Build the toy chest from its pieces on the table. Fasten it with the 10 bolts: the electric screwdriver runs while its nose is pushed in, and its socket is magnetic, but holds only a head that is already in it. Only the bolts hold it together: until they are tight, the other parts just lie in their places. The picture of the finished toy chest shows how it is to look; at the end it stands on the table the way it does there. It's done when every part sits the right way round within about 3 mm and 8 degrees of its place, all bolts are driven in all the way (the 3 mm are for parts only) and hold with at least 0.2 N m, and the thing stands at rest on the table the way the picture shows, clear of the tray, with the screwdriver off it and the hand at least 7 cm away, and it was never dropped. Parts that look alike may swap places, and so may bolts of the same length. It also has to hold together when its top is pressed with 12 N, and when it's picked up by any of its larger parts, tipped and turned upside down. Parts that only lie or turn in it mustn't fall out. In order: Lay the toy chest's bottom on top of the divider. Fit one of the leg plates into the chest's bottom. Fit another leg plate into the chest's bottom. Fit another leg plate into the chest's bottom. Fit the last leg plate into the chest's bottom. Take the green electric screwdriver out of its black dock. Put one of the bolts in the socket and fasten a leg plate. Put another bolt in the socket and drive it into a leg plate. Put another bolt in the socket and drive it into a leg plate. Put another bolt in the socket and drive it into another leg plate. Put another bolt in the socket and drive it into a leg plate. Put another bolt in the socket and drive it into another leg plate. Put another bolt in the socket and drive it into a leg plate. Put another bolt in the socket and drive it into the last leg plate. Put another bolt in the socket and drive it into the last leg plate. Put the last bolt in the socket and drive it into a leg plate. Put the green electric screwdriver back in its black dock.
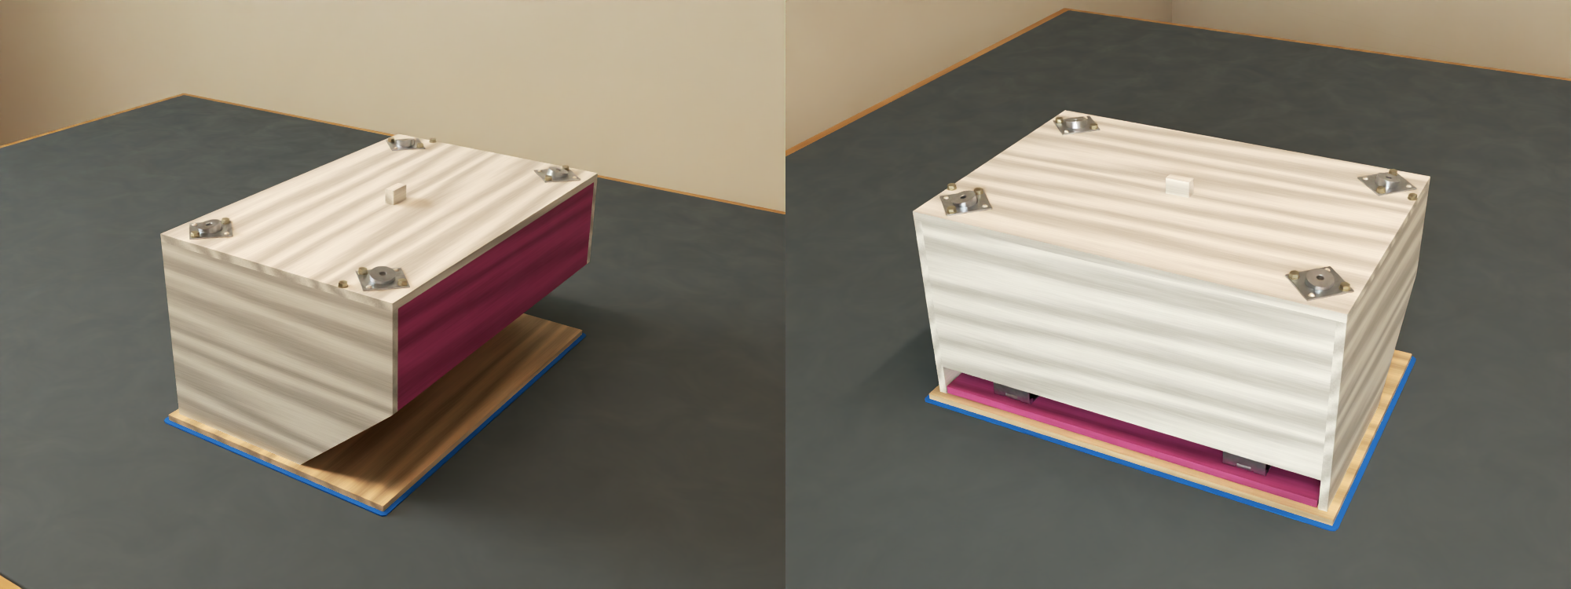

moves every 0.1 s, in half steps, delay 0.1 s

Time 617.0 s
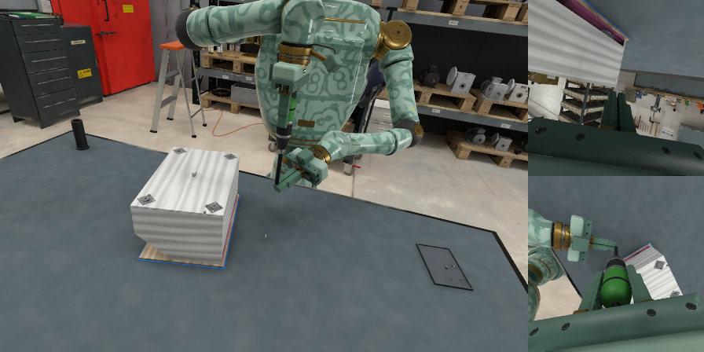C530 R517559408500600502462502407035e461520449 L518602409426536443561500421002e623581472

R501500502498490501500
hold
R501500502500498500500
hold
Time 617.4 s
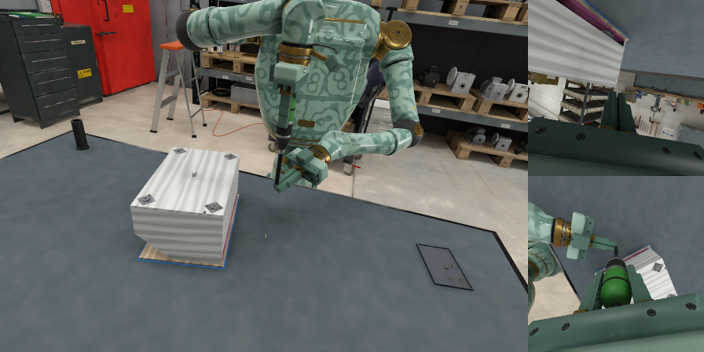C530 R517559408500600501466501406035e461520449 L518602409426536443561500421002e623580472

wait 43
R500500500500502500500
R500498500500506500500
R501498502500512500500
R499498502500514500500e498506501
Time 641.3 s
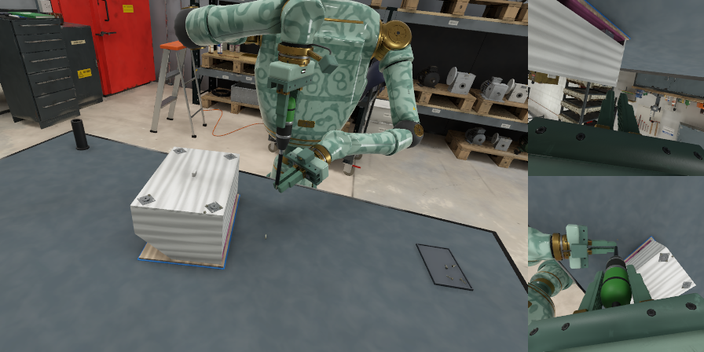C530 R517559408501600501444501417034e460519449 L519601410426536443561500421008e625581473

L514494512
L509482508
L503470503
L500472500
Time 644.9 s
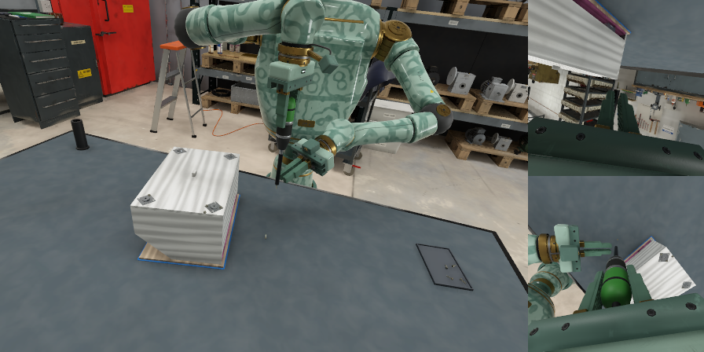C530 R517559408501600501444501417034e460519449 L521595411426536443561500421008e631562457

hold
hold
hold
hold
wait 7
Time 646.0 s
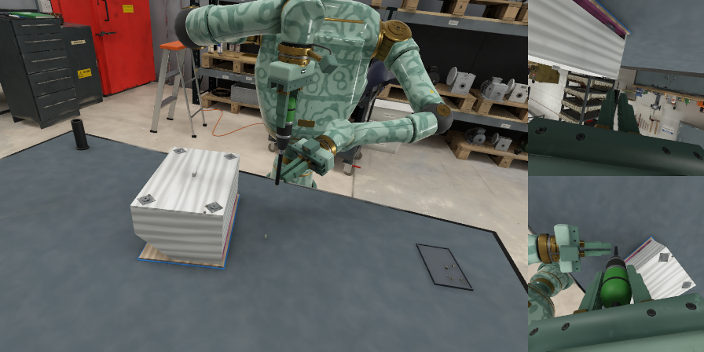C530 R517559408501600501444501417034e460519449 L521595411426536443561500421008e631562457

hold
hold
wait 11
L504498501502498501504
L515498502507496504500
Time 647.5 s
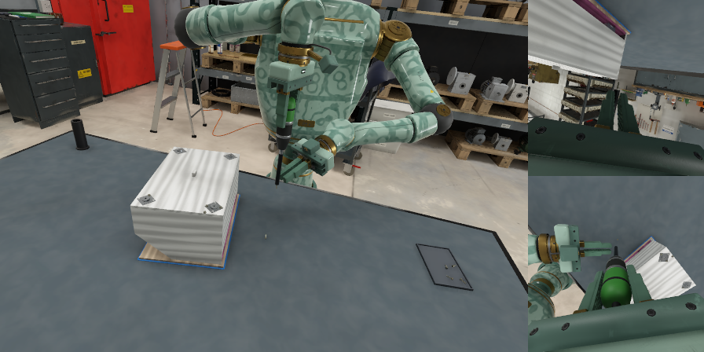C530 R517559408501600501444501417034e460519449 L521595411426536443561501421012e631562457

L529498499515494508500
L543498497524490511500
R501492502 L553500494529486512500
R498484501 L556500493529486514500e543482510
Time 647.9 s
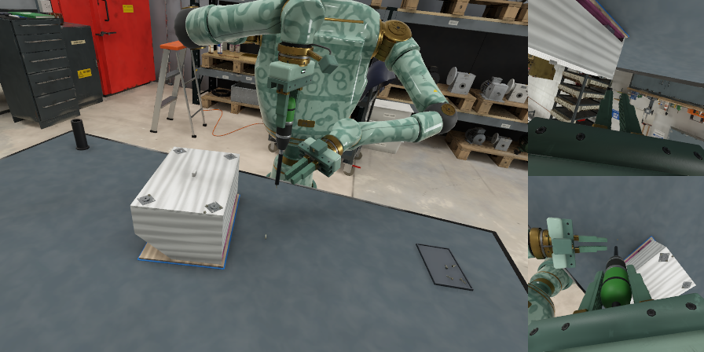C530 R517559408501600501444501417034e460519449 L529595410427540444566518427012e638561459

R491472499 L556502493532484515500
R475460495 L556502493532484515500
R452456487 L556504493531484513500
R423462480 L557504495529484514500
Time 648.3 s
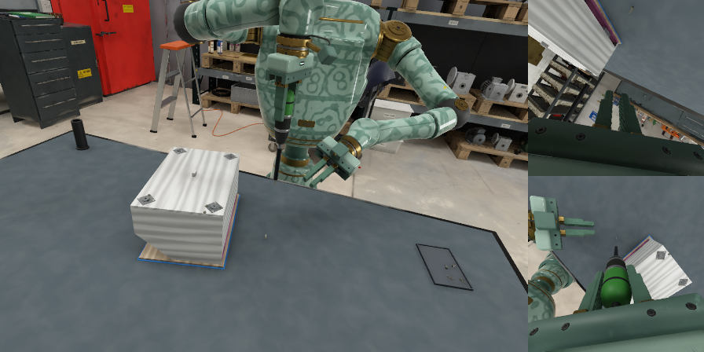C530 R512552406501600501444501417034e458514450 L542596409429545445571541442012e647557462

R404472473 L557506495529482514500
R396480469 L557508495531482512500
R394488468499500502500 L557506495531482512500
R393494470e466512519 L559506494529482514500e533472513
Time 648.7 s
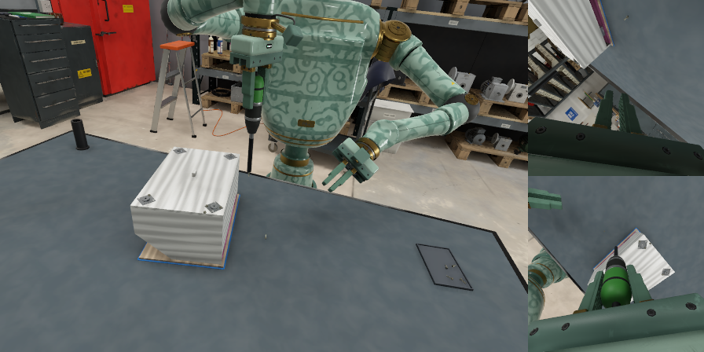C530 R491548400501600501444501417034e449513454 L554597407432550447572558463012e655553466

R391498473 L559508494529480514500
R393500470 L556508493529480512500
R392506468 L555508496529480512500
R393510470 L557508495529480512500
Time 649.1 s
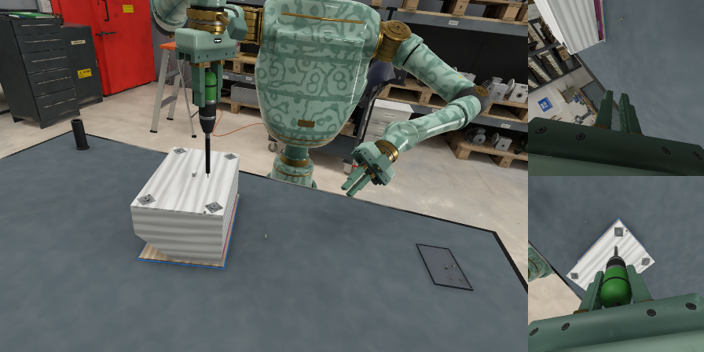C530 R470549394500600501444501417034e444516457 L565599406434554448570570484012e662548470

R397516471 L557510495529480512500
R401522472 L555508496529478512500
R415528476 L557510495529478512500
R440536483 L556510493527478513500
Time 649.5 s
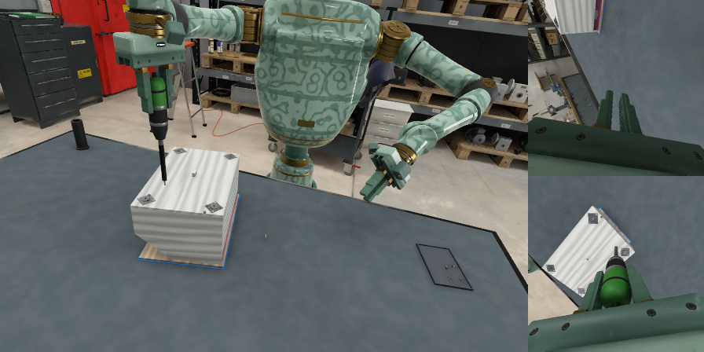C530 R449553388501600501444501417034e445518456 L577601404437559450563577511012e667542472

R466536492 L557512495526478511500e516468505
R487526498 L557512495526478511500
R498514499498500501500 L557510495526476511500
R502504499 L557510495528476510500
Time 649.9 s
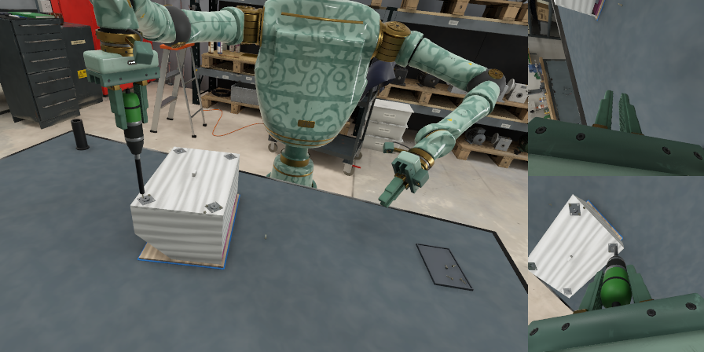C530 R442560386500600501444500417034e445521456 L591604402440564452551577539012e670536474

R502502501 L557512495528476510500
L555514494526476511500
L553516494526474509500
R501498502 L555516496526474509500
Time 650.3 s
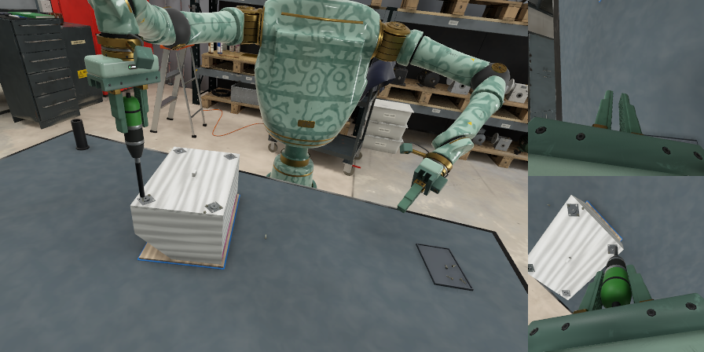C530 R442561386500600500444500417034e445522456 L603607401444569455536570562012e672534476

R501498502 L557516495526474509500
L557516495524474509500
L555516496524472509500
L555518496524472509500
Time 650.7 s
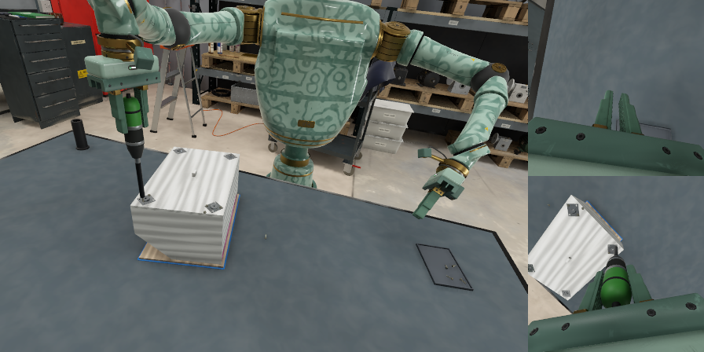C530 R442561386500600500444500417034e445522456 L613610400447573457520560577012e674535479

R501498502 L553520496524472509500
L553522496523472508500
L553520494523472508500
L553522494523472508500
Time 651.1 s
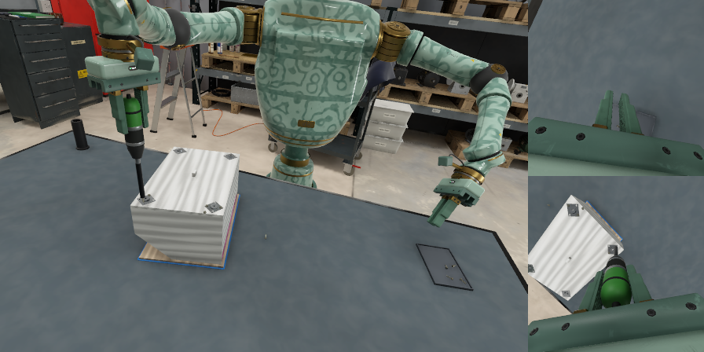C530 R442561386500600500444500417034e445522456 L625615399451577460499546589012e674536479

L553524496523472508500
L553526496523470508500
L551528497523470506500
L549532496521470506500
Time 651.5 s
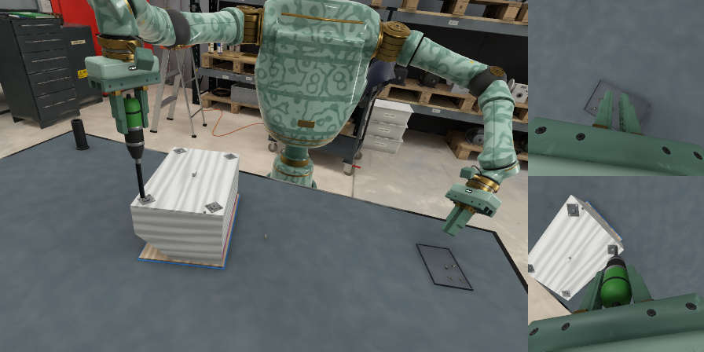C530 R442561386500600500444500417034e445522456 L636621398454581463477529593012e672538478

L547536496521470506500e484510482
L543538497521470506500
L536540495520470504500
L531546499520468504500e478536488
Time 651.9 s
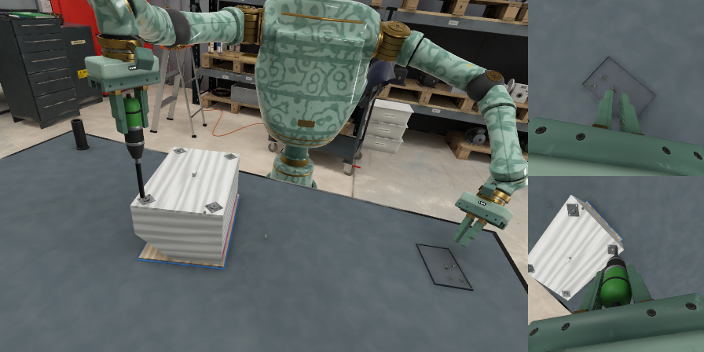C530 R442561386500600500444500417034e445522456 L647630397458585467453511588012e668541474

L525544499518472503500
L516536504513478502500
L505522503507486502500
L501510502
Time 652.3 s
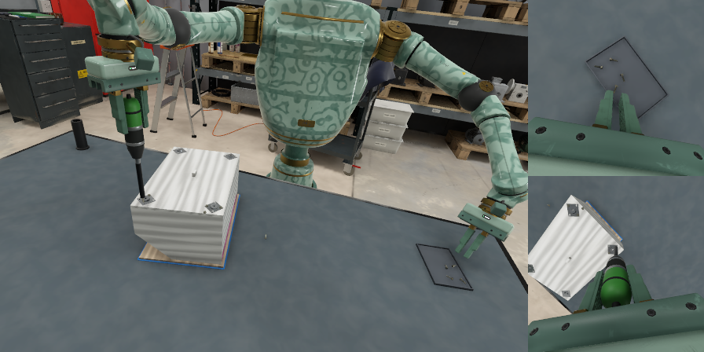C530 R442561386500600500444500417034e445522456 L650638397461587469439501579012e664547472

hold
hold
hold
hold
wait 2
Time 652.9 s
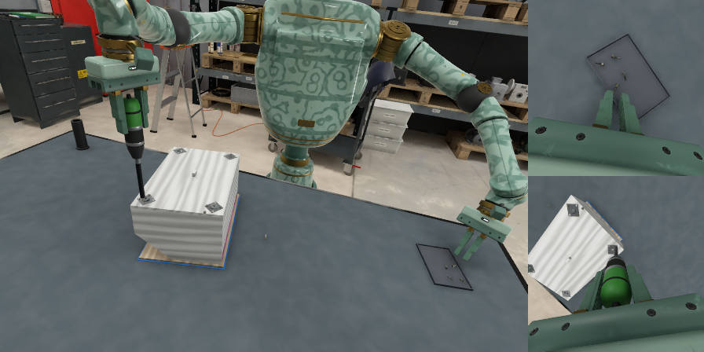C530 R442561386500600500444500417034e445522456 L650638397462587469439501579012e664547472

hold
hold
hold
hold
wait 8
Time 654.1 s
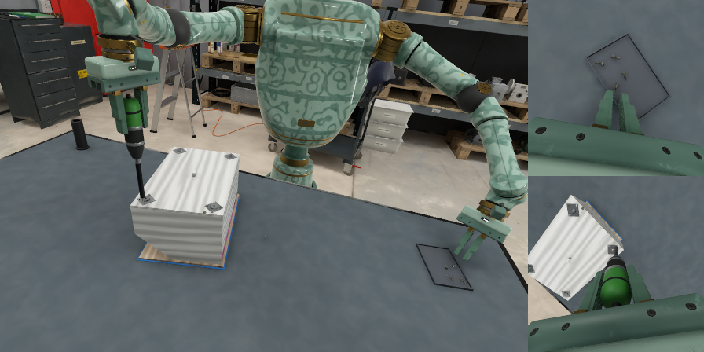C530 R442561386500600500444500417034e445522456 L650638397462587469439501579012e664547472

hold
hold
hold
hold
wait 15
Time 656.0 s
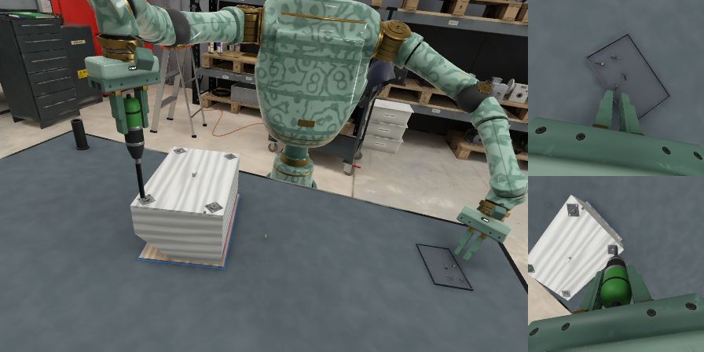C530 R442561386500600500444500417034e445522456 L650638397462587469439501579012e664547472

hold
hold
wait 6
R501498502 L499500498
R500500500 L494502495
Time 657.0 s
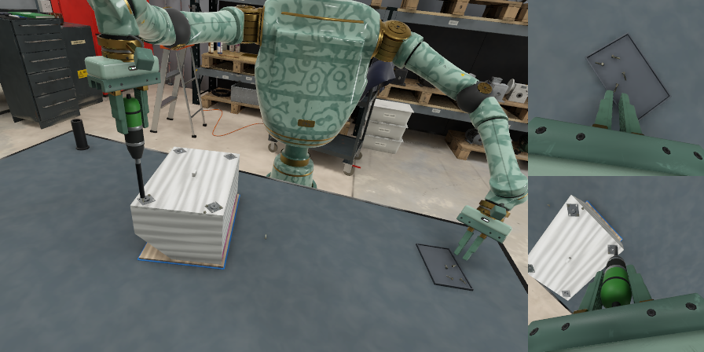C530 R442561386500600500444500417034e445522456 L650638397462587469439501579012e664547472

R500502500 L489504493
R500502500 L486504490e490514495
L482504489
R501500502 L482504489
